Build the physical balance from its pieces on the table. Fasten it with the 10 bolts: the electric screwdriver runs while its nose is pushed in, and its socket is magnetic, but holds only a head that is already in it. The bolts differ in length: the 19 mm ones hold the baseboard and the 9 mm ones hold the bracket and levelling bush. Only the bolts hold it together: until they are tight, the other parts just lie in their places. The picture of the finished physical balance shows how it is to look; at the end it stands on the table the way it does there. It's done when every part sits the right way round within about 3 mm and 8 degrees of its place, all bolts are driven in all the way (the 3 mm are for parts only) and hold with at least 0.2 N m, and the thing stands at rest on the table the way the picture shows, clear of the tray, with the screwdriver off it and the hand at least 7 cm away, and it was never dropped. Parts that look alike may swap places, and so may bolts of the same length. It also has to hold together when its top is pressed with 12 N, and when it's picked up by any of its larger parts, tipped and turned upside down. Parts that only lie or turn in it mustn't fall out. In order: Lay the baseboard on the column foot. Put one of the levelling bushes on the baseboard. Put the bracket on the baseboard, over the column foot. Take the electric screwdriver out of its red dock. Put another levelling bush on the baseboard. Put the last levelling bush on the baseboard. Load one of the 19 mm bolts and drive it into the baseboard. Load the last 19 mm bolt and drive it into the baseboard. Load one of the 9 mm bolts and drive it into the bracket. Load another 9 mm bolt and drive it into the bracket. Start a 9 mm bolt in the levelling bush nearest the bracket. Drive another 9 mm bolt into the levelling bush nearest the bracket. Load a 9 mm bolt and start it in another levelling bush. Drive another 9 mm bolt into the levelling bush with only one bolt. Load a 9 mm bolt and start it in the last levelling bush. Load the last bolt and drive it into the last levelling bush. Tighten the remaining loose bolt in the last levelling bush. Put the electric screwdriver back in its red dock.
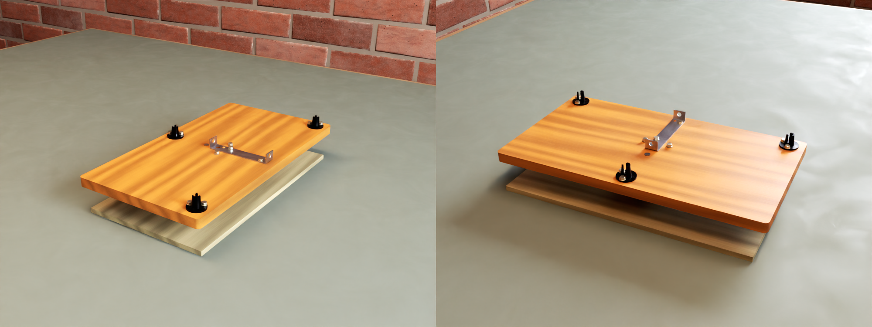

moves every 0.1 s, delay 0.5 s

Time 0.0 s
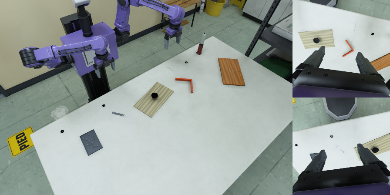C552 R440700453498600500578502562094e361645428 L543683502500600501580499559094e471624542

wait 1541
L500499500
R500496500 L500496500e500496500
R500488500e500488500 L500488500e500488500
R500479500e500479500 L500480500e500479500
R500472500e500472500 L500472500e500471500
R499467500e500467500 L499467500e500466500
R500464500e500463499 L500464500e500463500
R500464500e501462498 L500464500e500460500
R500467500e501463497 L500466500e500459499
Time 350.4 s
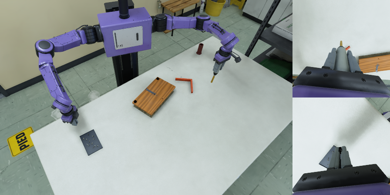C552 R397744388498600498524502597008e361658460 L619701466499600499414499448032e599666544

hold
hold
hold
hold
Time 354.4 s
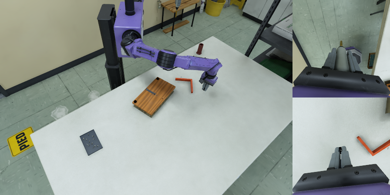C552 R608742459501600498420502560008e531654437 L572701685500600499534499406032e493668681

R490500479500504500500 L519498486500504500500 B500500520
R490501478500504500500 L520498486500503500500 B500500512
R490500478500504500500 L520498486500504500500 B499500505
R490500480500504501500 L520499487500504500500 B494500501
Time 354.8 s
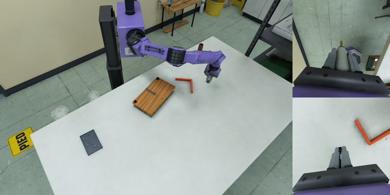C552 R617742476501600498414502551008e545654444 L555701697501600499545499411032e476667683

R492500483500503501500 L516499489 B484500500
R493499488500502500500 L509498492501502499500 B472500499
R493497493 L501496495 B461500499
B451500500
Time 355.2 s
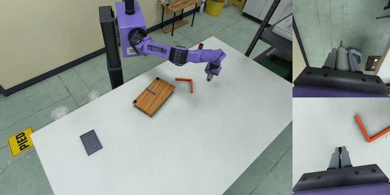C552 R618741477501600498414502550008e545654444 L554701698500600499546499411032e475667684

L497497499 B443500500
B437500500
B433500500
B432500500
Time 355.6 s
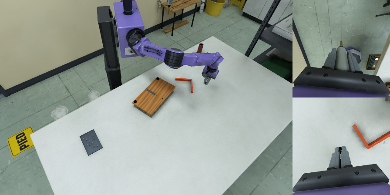C552 R610742470500600498416501553008e536655439 L555702693500600499543499410032e475666682

B433500500
R500500500 B436500499
B440500499
B447500500
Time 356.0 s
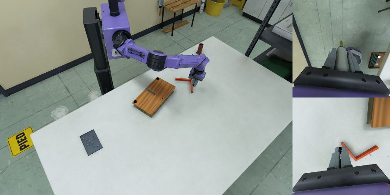C552 R586742465501600498416502554008e512655433 L532701688501600499542499409032e452666677

B457500500
B468500500
L503501500499500501500 B479500500
L503501500 B490500499
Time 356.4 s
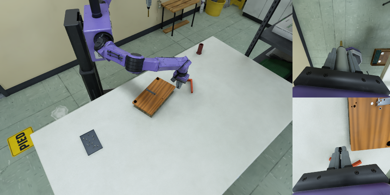C552 R558741460501600498416502554008e485655428 L504701682501600499542499409032e424666672

R501502497500501501500 L505500498 B498500491
R496501489500502501500 L513500493500502500500 B501500479
R490501479500504500500 L520499485500504500500 B500500470
R488501478e483507484 L519498483501504500500 B500500476
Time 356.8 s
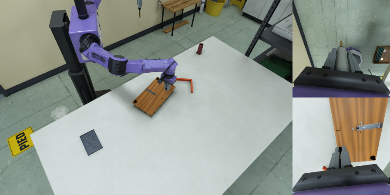C552 R539741456501600498416502554008e466655424 L485700679501600499542499409032e406666668

R495500492 L504497492
R506499511500498500500 L489498509500498499500
R512498522499496500500 L481501519499496500500
R509498519 L484501517
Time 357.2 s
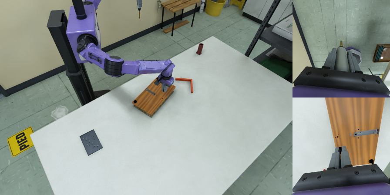C552 R534741451500600498418502557008e460655421 L488701675501600498539498408032e408666667

R505500509500498500500 L491499507500498500500
hold
hold
L500499499
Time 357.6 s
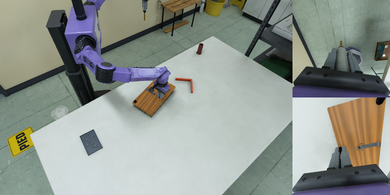C552 R529742440501600498422502562008e452656416 L497700667501600500532499405032e417665665

R499499501
R499499501
hold
hold
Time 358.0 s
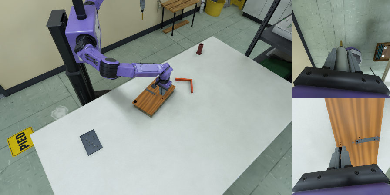C552 R532742445501600498420502559008e456655419 L493701671501600499536499407032e413666666

hold
hold
hold
hold
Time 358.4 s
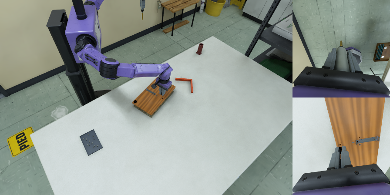C552 R531742446501600498419502559008e456655419 L493701672501600499536498407032e413666666

hold
hold
hold
hold
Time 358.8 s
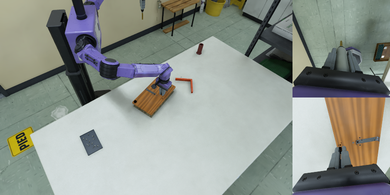C552 R531742445501600498420502559008e456655419 L493701671501600499536499407032e413666666

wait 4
R500502500
R501507499
R502514499
R503521499500499500500
R503524499
R502522499
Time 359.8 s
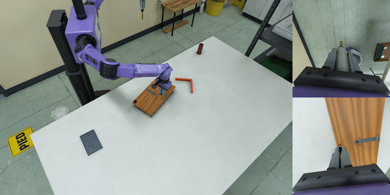C552 R531742445501600498420502559008e456655419 L493701671501600499536499407032e413666666

R501517500
R501512500
R500508500
hold
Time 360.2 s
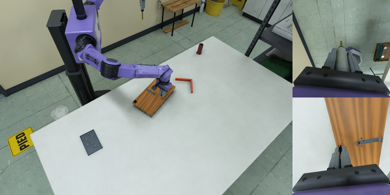C552 R532746445501600498419502559008e458656420 L493701671501600499536499407032e413666666

hold
hold
R500500499500500500518
hold
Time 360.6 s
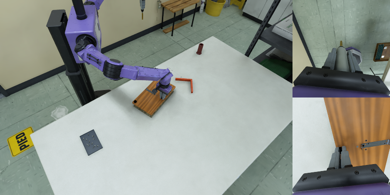C552 R533753445500600498419502559008e460659422 L493701671501600499536499407032e413666666

R500500500
hold
hold
hold
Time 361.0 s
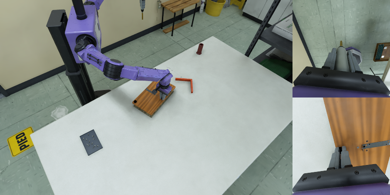C552 R533754445501600498419502559012e460659422 L493701671501600499536499407032e413666666

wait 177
R499500499500500500495
hold
R500500500500500500495
R500499500
R500499500500500500495
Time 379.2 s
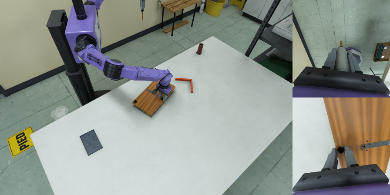C552 R533754445501600498419502559026e461659422 L493701671501600499536499407032e413666666

hold
R499500500500500500497
hold
R500500500500500500497
